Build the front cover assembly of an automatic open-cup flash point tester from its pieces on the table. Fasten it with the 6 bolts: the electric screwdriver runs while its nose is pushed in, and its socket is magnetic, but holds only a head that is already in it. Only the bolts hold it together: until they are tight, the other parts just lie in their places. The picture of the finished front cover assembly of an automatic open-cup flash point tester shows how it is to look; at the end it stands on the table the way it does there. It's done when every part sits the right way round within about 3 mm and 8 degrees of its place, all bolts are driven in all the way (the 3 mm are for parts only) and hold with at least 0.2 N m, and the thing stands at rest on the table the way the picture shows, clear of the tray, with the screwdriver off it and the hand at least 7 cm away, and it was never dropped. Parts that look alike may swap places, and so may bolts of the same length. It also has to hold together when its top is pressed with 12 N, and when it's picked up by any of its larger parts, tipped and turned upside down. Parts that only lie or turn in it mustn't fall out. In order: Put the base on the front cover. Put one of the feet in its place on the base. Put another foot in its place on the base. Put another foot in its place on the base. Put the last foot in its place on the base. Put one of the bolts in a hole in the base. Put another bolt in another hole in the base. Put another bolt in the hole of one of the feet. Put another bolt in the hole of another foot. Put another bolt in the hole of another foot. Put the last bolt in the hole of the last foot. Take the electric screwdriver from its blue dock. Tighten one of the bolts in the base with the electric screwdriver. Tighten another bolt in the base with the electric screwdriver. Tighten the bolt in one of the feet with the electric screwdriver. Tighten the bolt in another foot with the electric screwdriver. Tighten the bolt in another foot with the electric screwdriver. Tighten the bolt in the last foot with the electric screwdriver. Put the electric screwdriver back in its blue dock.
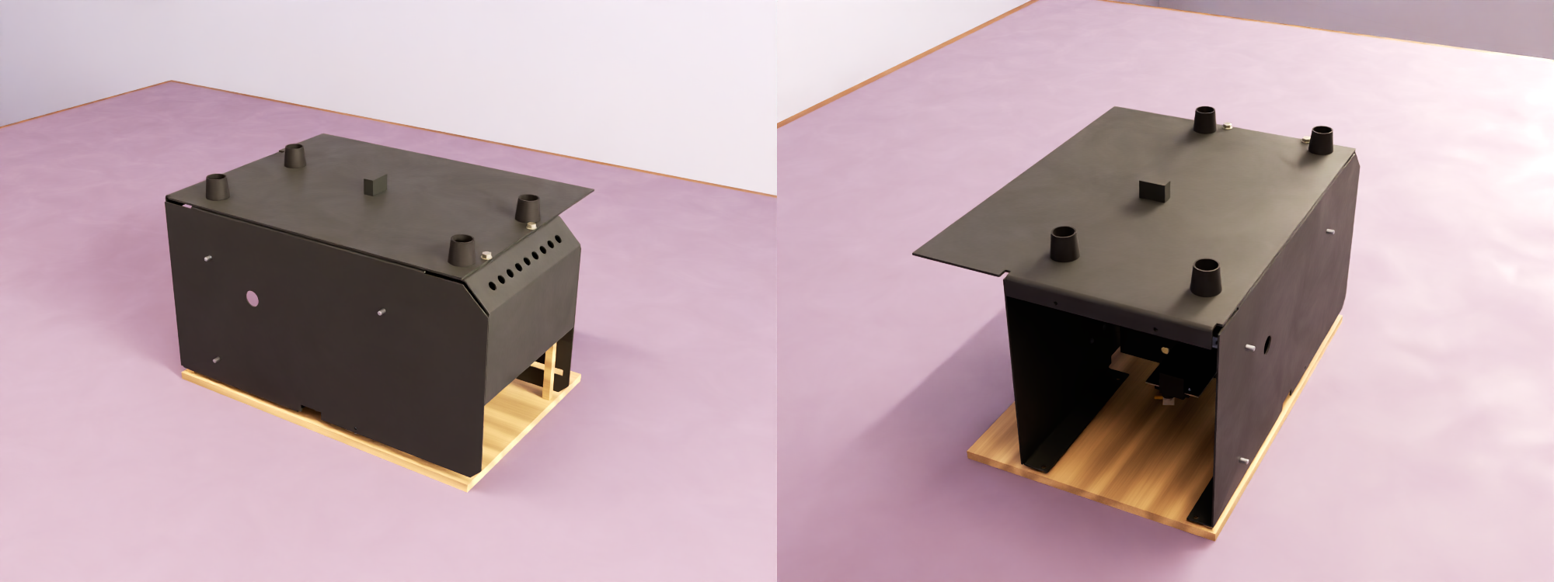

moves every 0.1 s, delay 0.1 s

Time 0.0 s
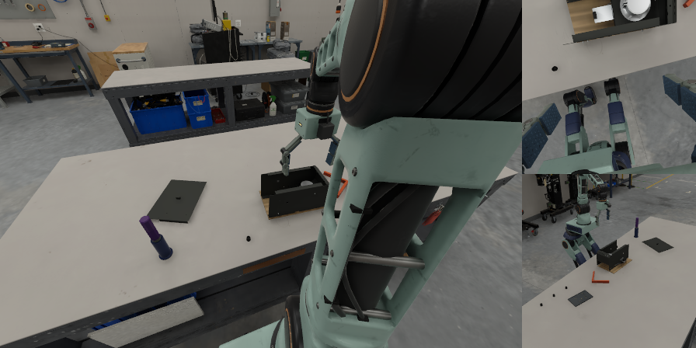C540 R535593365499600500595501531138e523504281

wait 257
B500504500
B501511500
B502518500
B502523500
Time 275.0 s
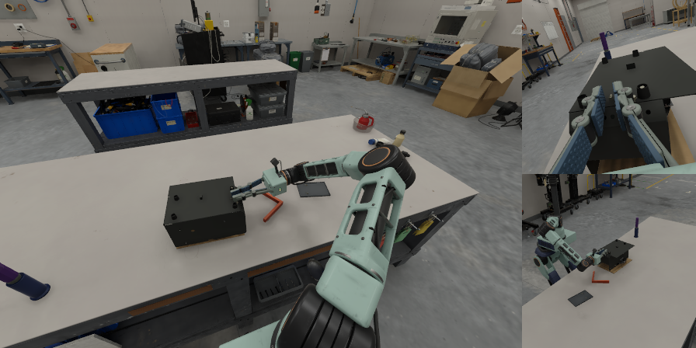C540 R478632376407508463463500593015e572572337

R500500500
hold
hold
hold
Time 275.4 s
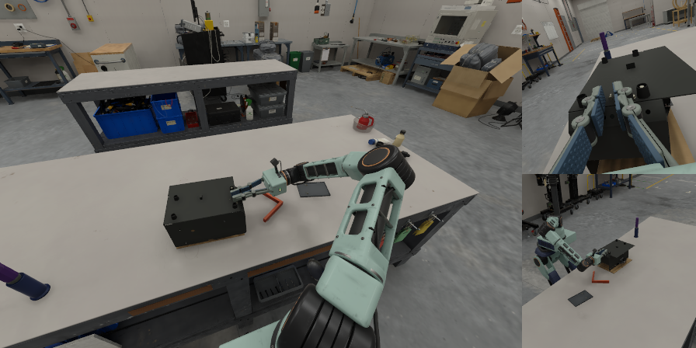C540 R478632376407508463463500593015e572573337

hold
hold
hold
hold
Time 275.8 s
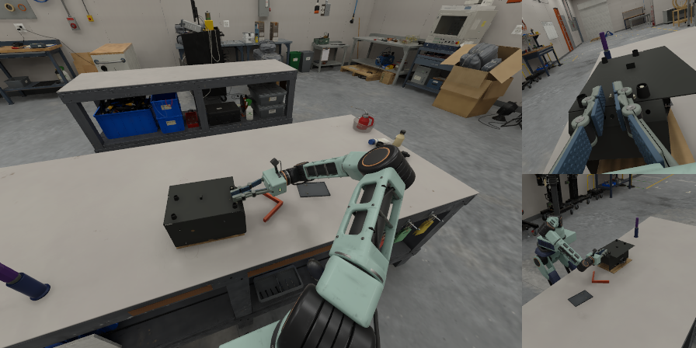C540 R478632376407508463463500593015e572573337

hold
hold
R501500500
hold
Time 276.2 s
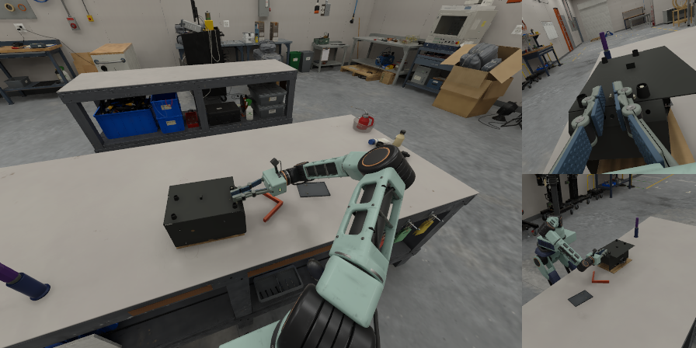C540 R478632376407508463463500593015e572572337

R500500500500500500485
R500500500
hold
hold
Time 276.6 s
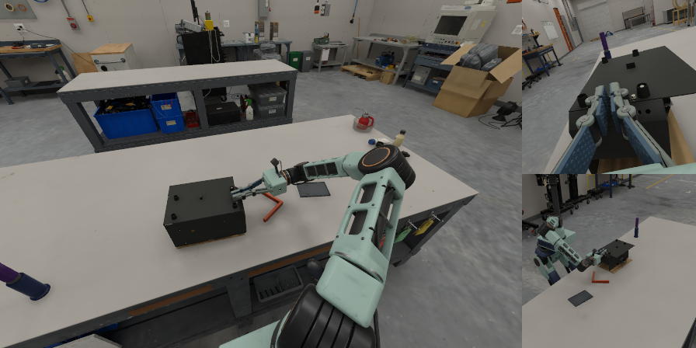C540 R478632375407508463463500593006e572572337

hold
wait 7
R500495500
R500487500
R500477499502499497500
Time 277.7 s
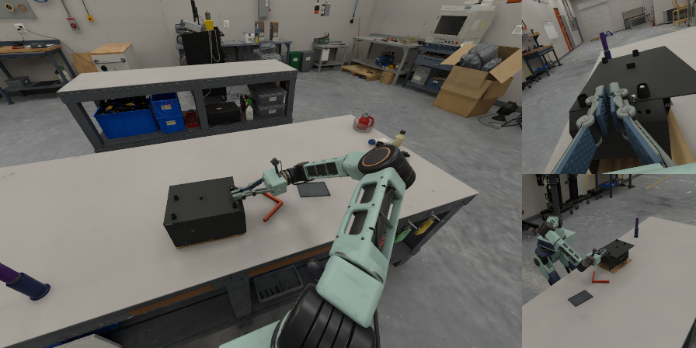C540 R478631375407508463463500593005e572572337

R500470498505498493500
R498475495509495487500
R497485491513493482500
R496494489515493479500
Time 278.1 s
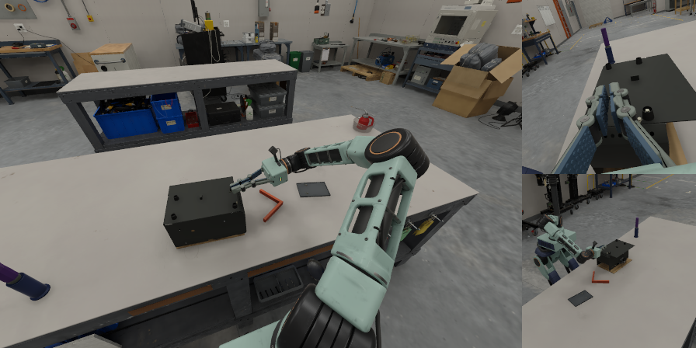C540 R478621375410521461460497592005e569558333

R497499489516493478500
R498501490515493478500
R498501490515492478500
R497501490515492478500
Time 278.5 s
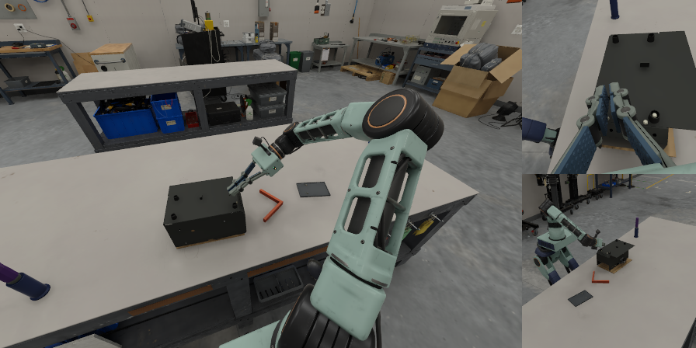C540 R476620370427557462449492586005e557536326

R497501491515493478500
R497501491515493478500
R497501491515493478500
R497501491515493479500
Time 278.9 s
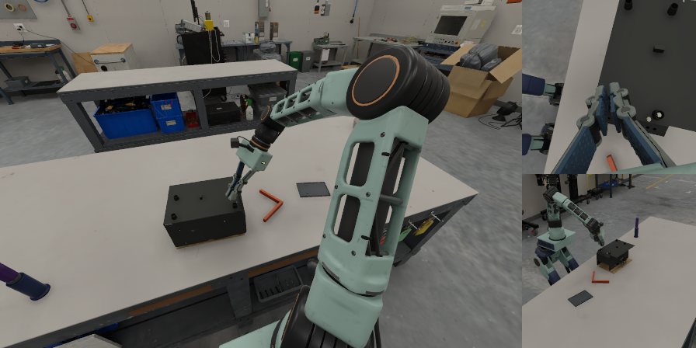C540 R475620365459587472436494577005e537518313

R498500491515493480500
R499500492513495483500
R499499494510496486500
R500502496506497490500
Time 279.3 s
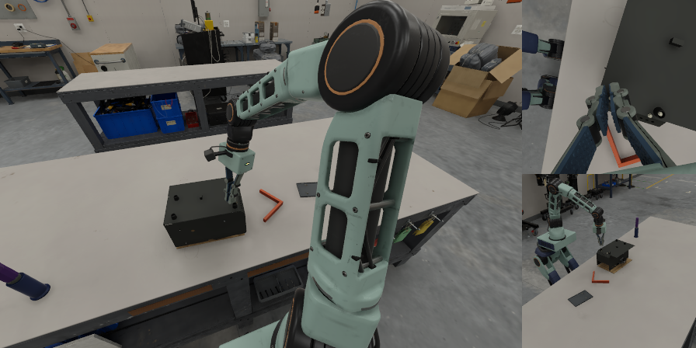C540 R474620362484598487429498570005e527512304

R500505498504498494500
R499505500
hold
hold
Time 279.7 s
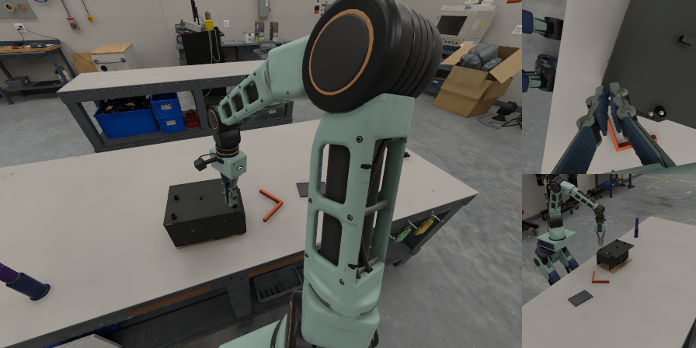C540 R474622361495600494427500568005e523511302

hold
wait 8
R501501501
R502502502
R502502503
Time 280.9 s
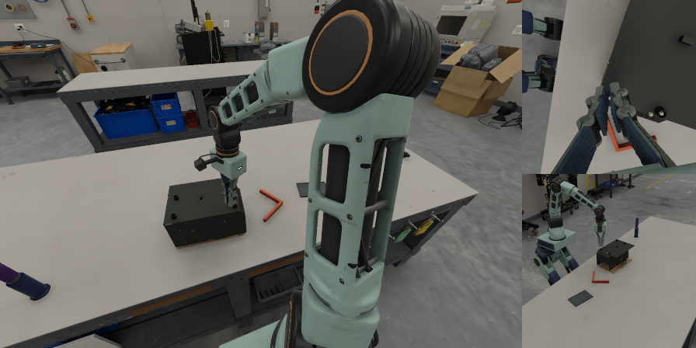C540 R474622361495600494427500568005e524511302

R502502504
R502503503
R502504503
R501504501
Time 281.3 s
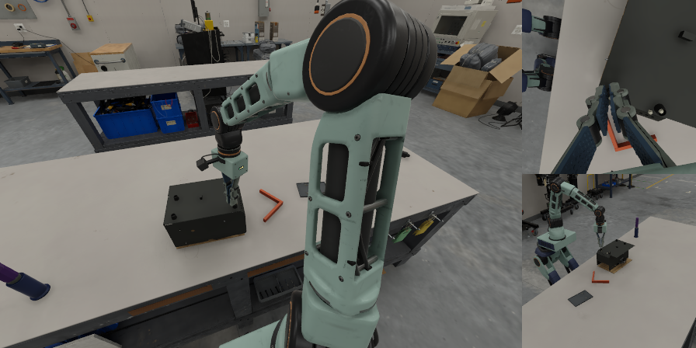C540 R475623363495600494427500568005e524511304

R500505500
R500505500
R500504500
R500503500
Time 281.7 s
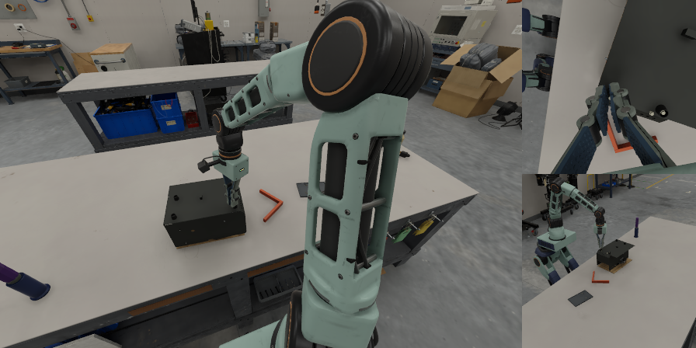C540 R475625363495600494427500568005e524512305

R500503500
R500503500
R500503499
R500502499
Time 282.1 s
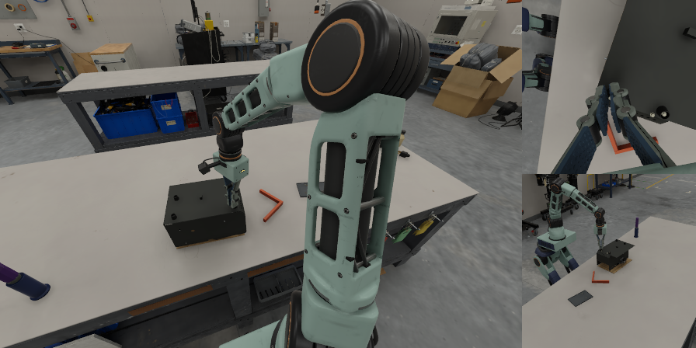C540 R475626363495600494427500568005e524512305

R500500500
hold
hold
hold
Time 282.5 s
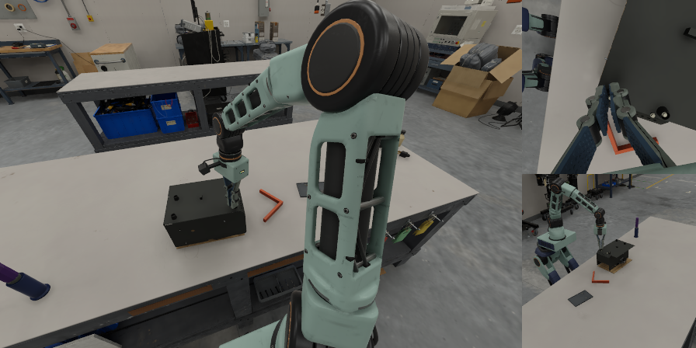C540 R475627363495600494427500568005e524512305

hold
hold
hold
hold
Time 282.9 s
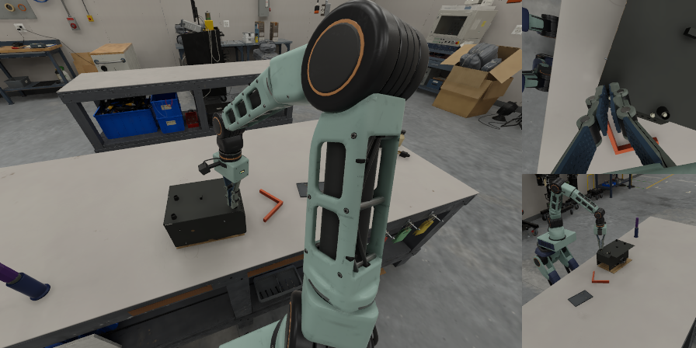C540 R475627363495600494427500568005e524512305

hold
hold
hold
R499499499500500499500
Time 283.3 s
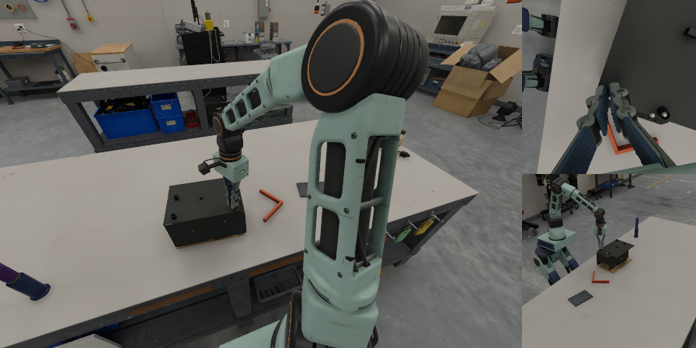C540 R475627363495600494427500568005e524512305

hold
R499499499
hold
hold
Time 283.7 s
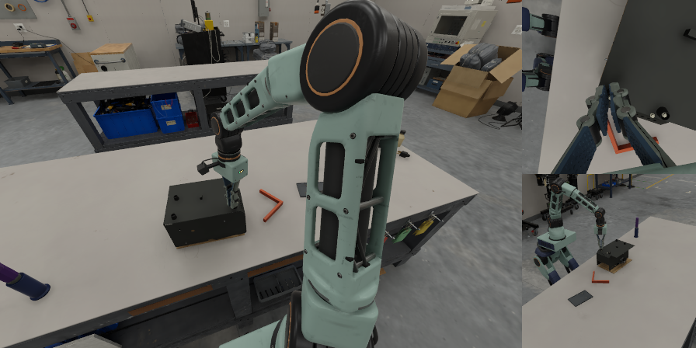C540 R475626363496600494427501568005e524512305

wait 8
R501500501
R501500501500500501500
hold
hold
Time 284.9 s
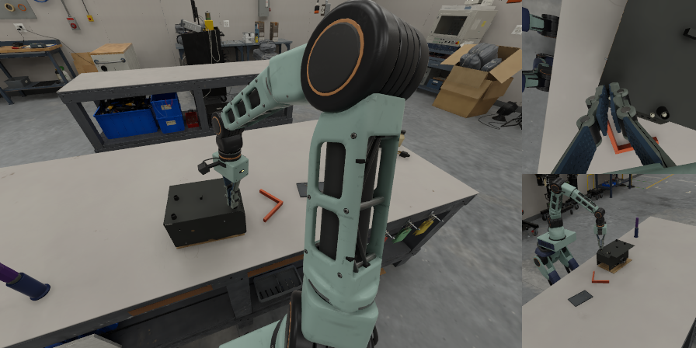C540 R475626363495600494427500568005e524512305

hold
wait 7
R500500500500500500514
R500500500500500500505
hold
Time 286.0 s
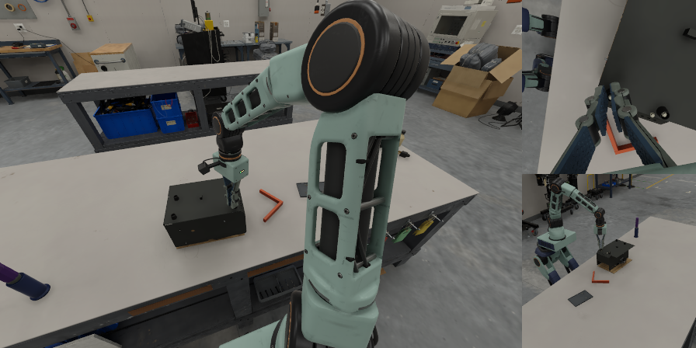C540 R475626363495600494427500568012e524512305

hold
hold
hold
hold
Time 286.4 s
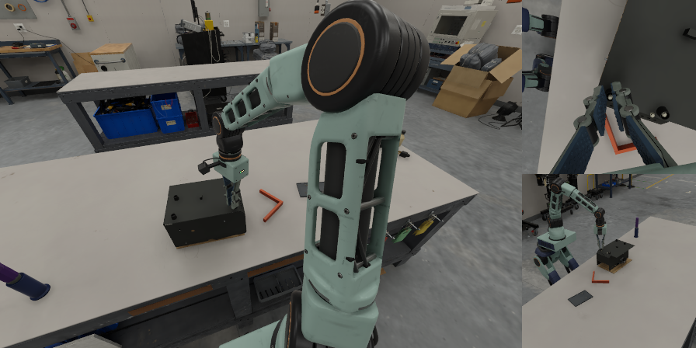C540 R475626363495600494427500568011e524512305

hold
hold
hold
hold
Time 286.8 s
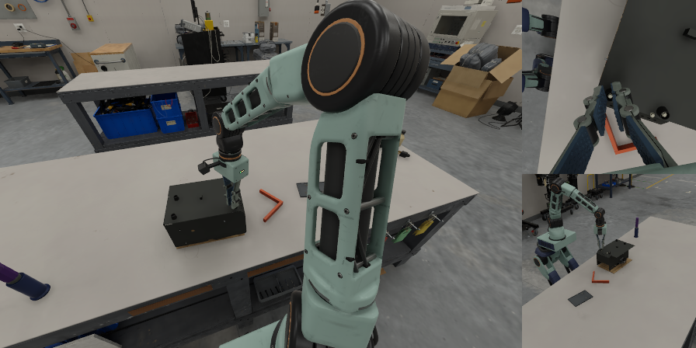C540 R475626363495600494427500568011e524512305

hold
hold
hold
hold
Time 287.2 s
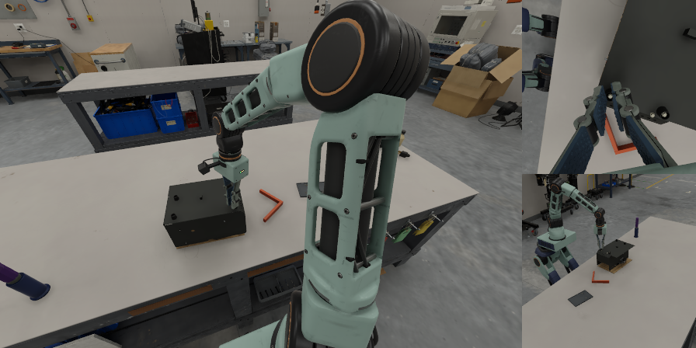C540 R475626363495600494427500568011e524512305

hold
hold
hold
hold
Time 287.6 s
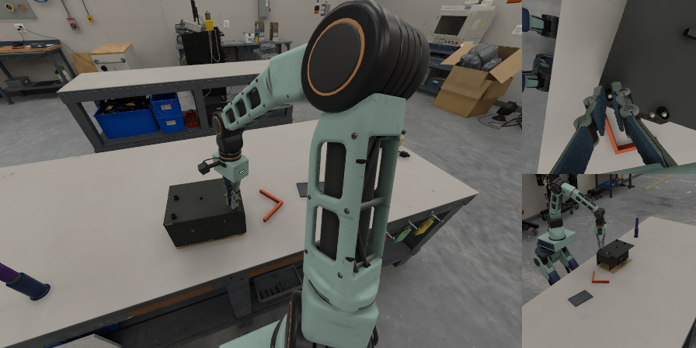C540 R475626363495600494427500568011e524512305

hold
hold
hold
hold
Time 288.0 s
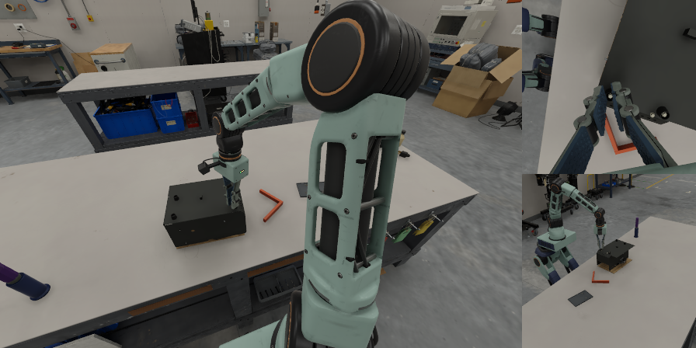C540 R475626363495600494427500568011e524512305

hold
hold
hold
hold
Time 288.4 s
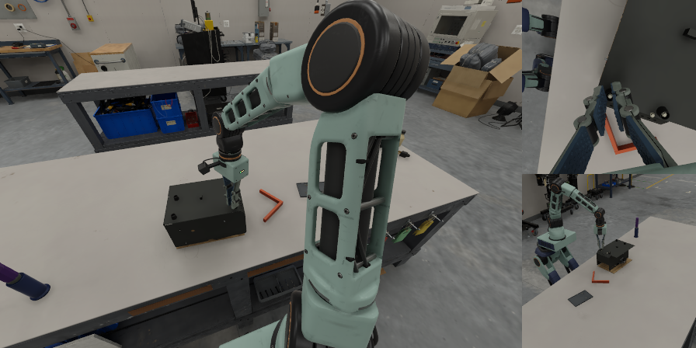C540 R475626363495600494427500568011e524512305

hold
hold
hold
hold
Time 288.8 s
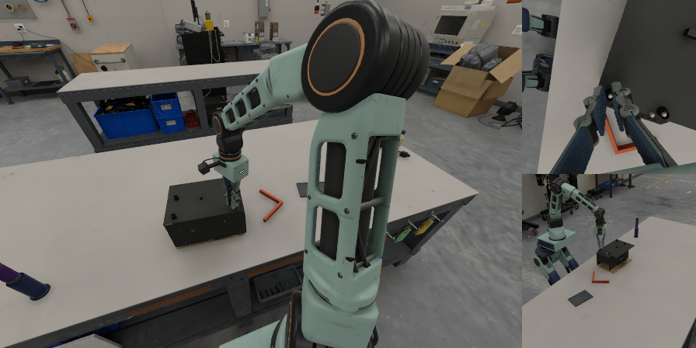C540 R475626363495600494427500568011e524512305

hold
hold
hold
hold
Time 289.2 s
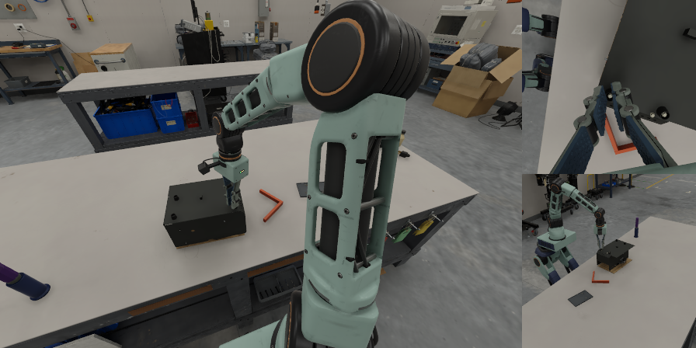C540 R475626363495600494427500568011e524512305

hold
hold
hold
hold
